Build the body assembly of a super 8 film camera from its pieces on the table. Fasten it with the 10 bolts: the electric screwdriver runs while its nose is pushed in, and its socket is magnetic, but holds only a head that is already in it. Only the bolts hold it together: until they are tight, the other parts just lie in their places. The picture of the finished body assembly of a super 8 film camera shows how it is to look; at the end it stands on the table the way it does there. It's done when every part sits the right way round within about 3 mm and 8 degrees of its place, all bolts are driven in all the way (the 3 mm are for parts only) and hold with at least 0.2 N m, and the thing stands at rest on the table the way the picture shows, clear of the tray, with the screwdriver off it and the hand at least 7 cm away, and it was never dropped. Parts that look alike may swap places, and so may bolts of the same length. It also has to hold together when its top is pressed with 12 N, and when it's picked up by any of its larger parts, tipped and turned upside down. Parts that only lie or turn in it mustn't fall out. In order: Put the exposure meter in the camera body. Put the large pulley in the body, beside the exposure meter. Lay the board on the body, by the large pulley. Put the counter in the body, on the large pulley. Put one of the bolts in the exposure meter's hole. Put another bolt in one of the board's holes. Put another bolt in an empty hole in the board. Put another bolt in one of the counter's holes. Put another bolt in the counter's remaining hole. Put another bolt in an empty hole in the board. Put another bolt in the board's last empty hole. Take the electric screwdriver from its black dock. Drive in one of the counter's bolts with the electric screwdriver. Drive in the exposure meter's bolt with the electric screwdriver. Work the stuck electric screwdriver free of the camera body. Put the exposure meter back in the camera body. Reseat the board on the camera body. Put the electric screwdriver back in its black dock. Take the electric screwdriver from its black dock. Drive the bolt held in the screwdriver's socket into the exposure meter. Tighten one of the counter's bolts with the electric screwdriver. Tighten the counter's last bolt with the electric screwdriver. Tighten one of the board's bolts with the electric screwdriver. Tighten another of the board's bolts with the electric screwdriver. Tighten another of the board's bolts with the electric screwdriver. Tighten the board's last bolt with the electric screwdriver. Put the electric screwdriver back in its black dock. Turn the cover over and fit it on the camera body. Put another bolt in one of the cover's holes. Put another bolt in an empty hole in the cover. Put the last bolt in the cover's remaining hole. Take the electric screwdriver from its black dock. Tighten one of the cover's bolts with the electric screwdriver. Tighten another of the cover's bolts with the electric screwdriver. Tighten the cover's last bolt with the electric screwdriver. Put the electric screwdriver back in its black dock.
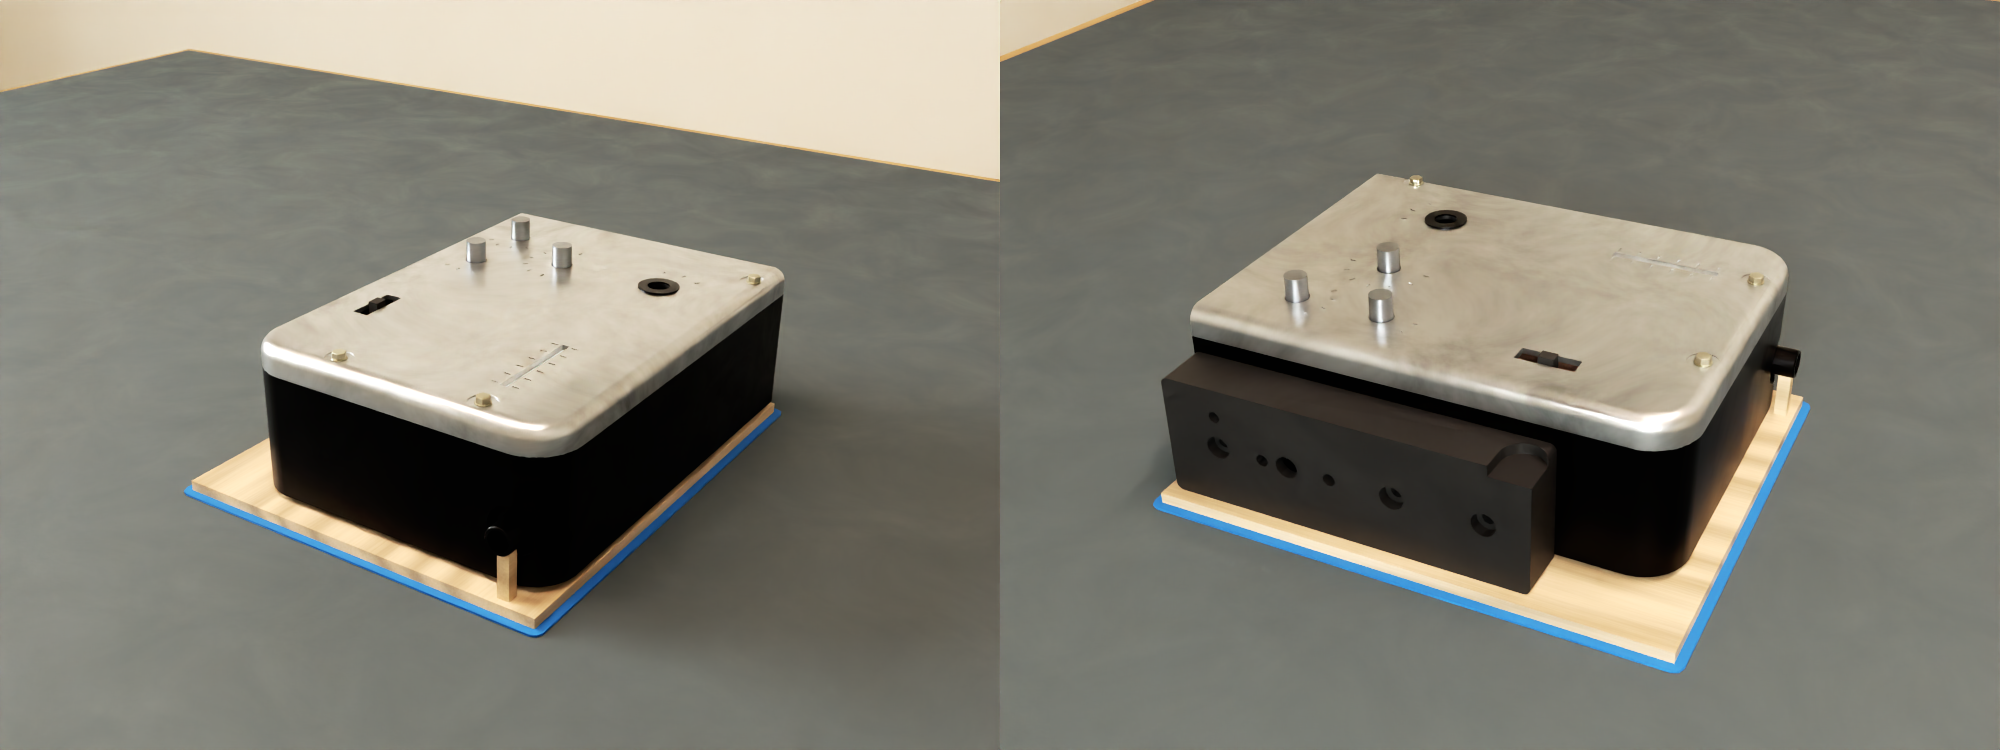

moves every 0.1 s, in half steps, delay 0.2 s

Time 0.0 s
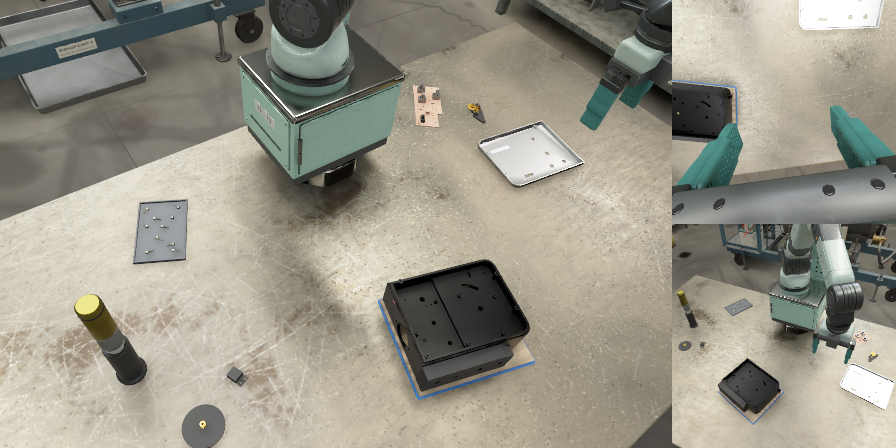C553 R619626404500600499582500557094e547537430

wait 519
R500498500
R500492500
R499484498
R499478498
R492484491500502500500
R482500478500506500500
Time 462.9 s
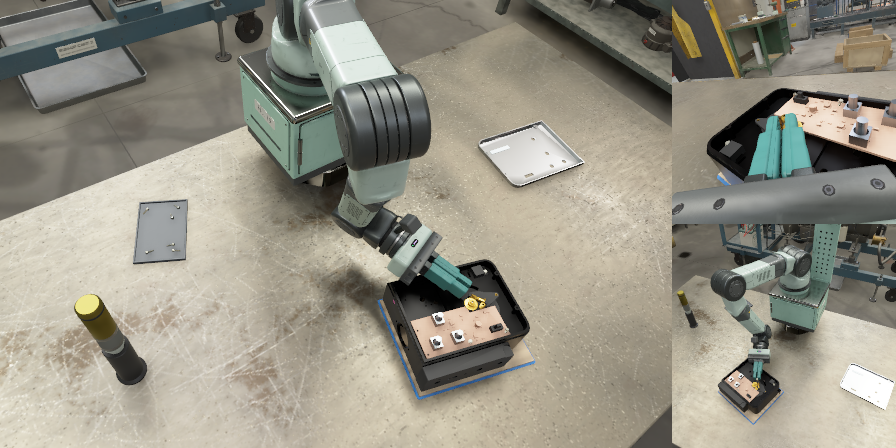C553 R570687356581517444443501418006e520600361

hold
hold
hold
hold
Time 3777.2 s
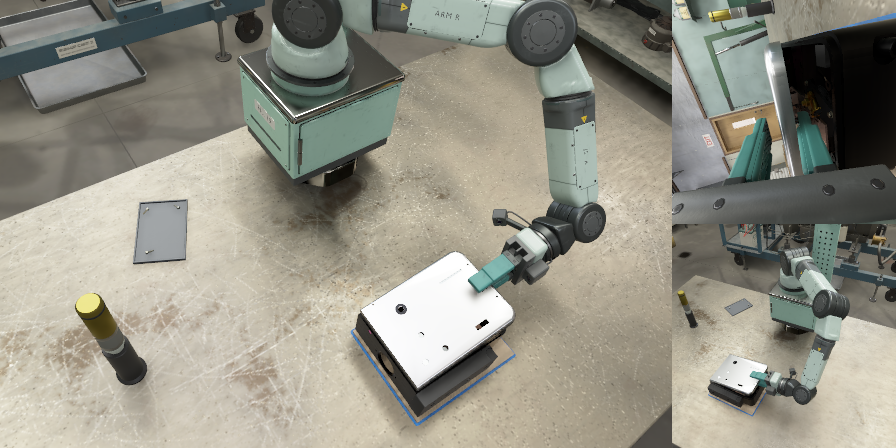C553 R571680352418524447520597513030e587604427

R515506509511500484500
R512506509509500485500
R514508508508500486500
R512510509507500489500
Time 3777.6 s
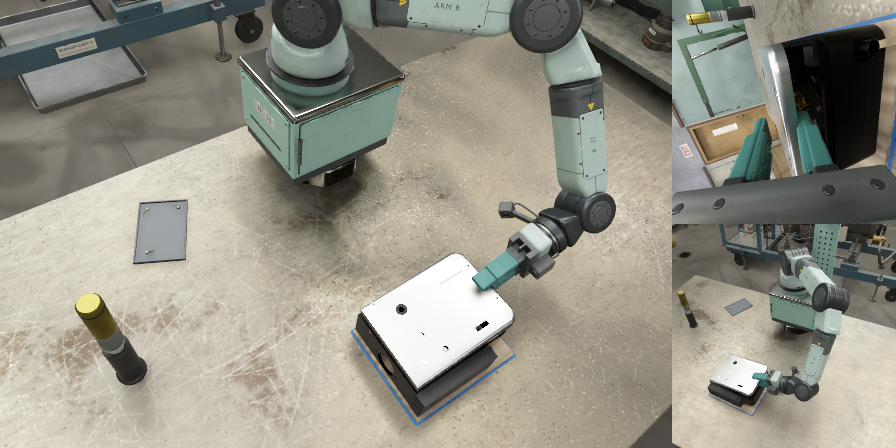C553 R573680353422535449530593520030e586599426

R510512505
R505514504
R505514504
R505512504
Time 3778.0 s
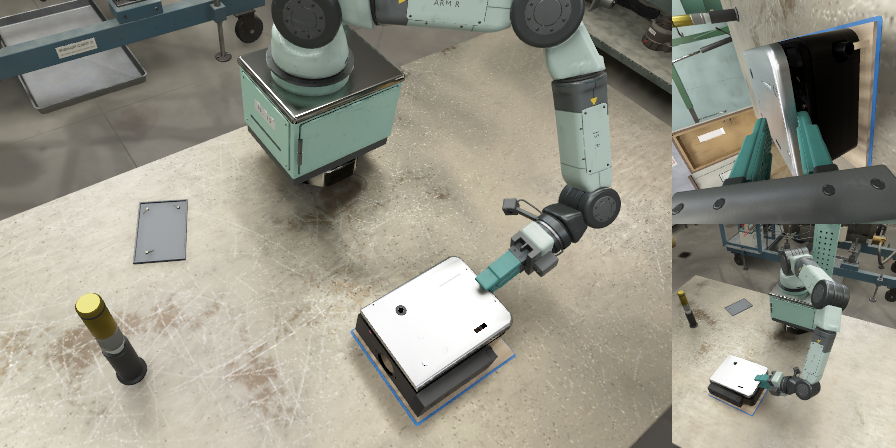C553 R576683355424542451535591523030e586597426

R505512504
R504510502
R504510502
R501508502
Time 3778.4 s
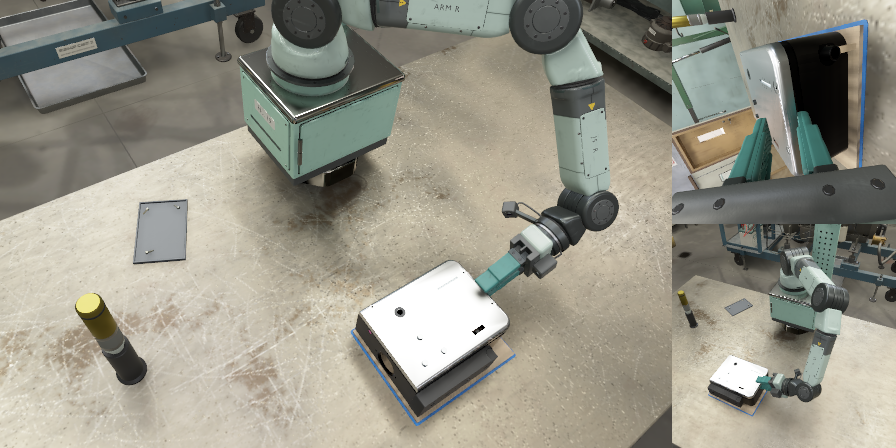C553 R576686356424542451535591523030e586599426

R501506502
R504502502
R508502505
R511502507
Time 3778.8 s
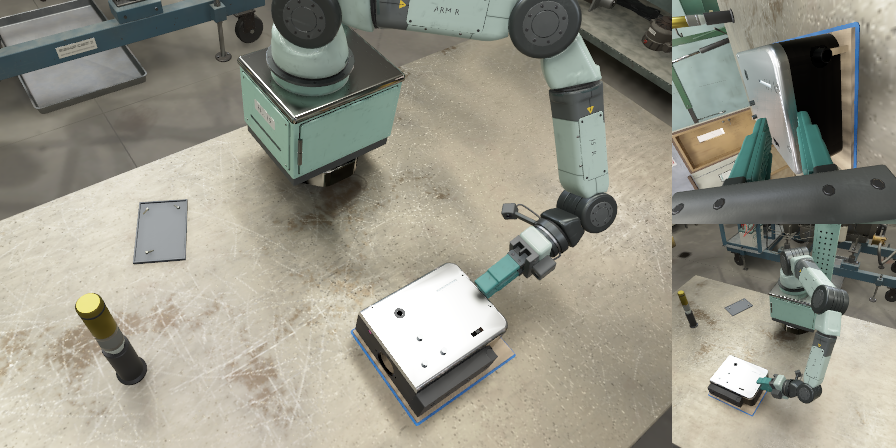C553 R577687356424542451535591523030e586601426

R514500508
R512496509
R509490506
R507480503
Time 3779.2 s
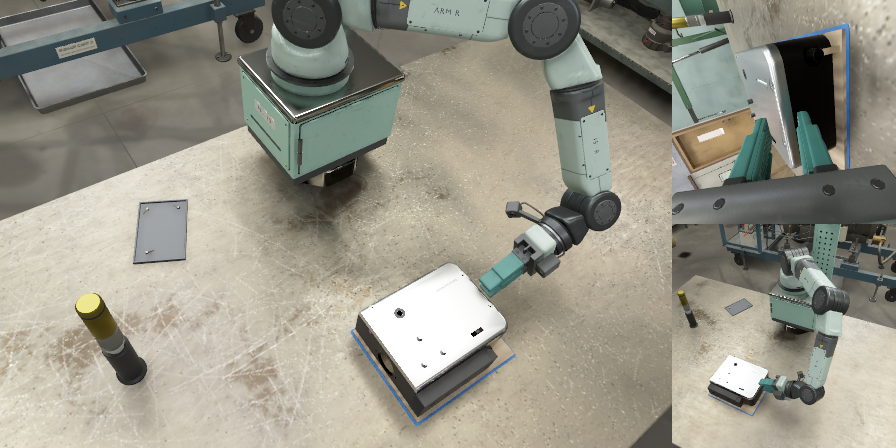C553 R579687358424542451535591523030e587602426

R506466501
R502458499502502499500
R494454490503504498500
R482452478506506494508
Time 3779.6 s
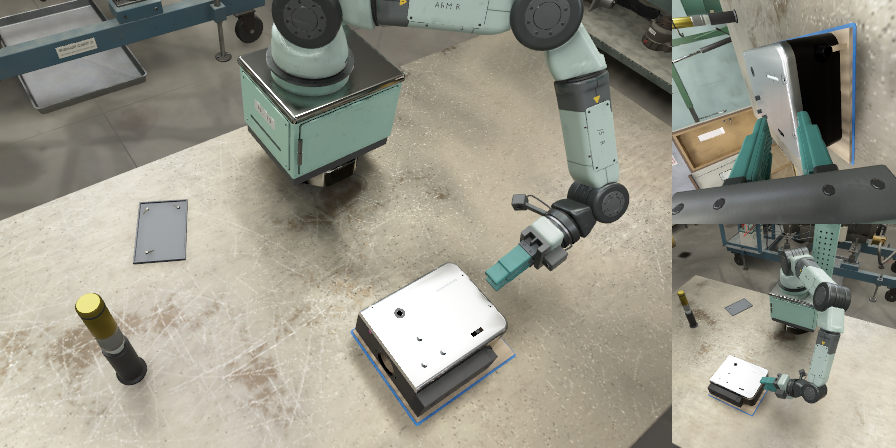C553 R581681358424543451536590523030e586596427

R472446466511508488500
R463446455517510485516
R458454451520510478500
R457464449523510472508
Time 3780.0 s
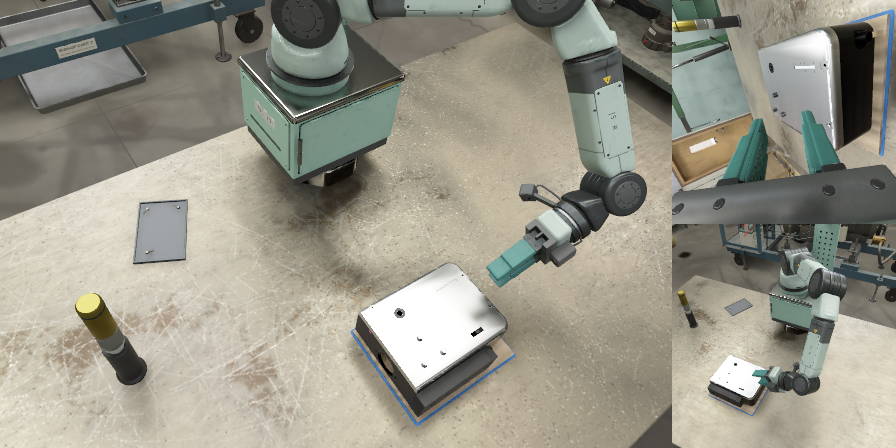C553 R576671353425550457542586527044e583587423

R456478452525508468500
R453492451529504463508
R455508455529502459500
R453520454529502452508
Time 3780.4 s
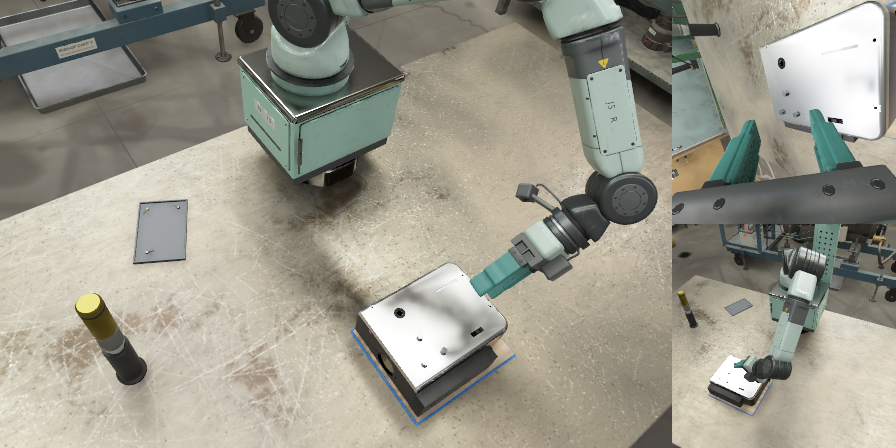C553 R567664342435571473561570538060e571571411

R453534454527498445500
R454546456524496440500
R460552461521494440500
R468548468516494450500
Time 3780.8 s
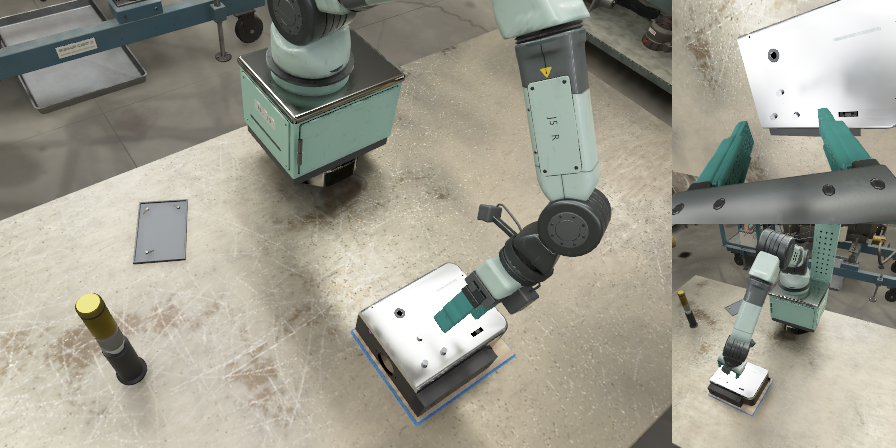C553 R556670332466594490580534550070e551561394

R477538479509496466500
R489528490503498479500
R495522496
R500516500501500497500
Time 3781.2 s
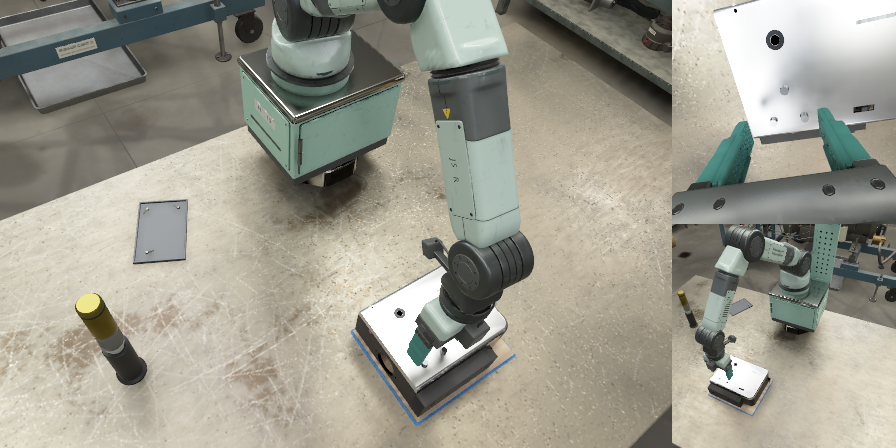C553 R550679326497600499584503554070e529562379

R501510502502500499500
R500506500
hold
hold
